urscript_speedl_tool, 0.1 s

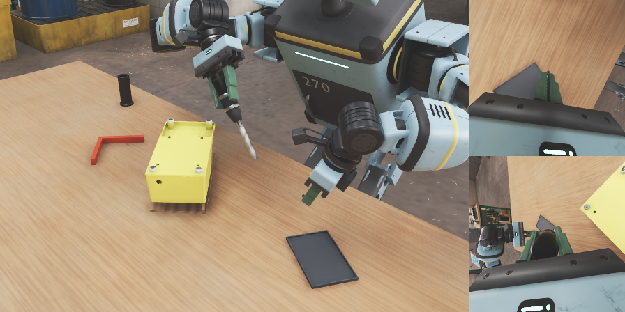R -17 386 894, 19 68 -71, -68 61 40, 32. L 155 547 764, -30 91 29, 53 -10 85, 3. Base. Camera 656, 0 51 86, 100 0 0

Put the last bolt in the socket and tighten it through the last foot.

speedl(in_tool([-0.095, -0.026, 0.086, 0.37, 0.03, 0.19]), a=5) # right
rq_move(255) # right
speedl(in_tool([0.111, 0.017, 0.007, -0.07, 0.43, 0.60]), a=5) # left
rq_move(243) # left
set_base([0.000, 0.000, 0.00])
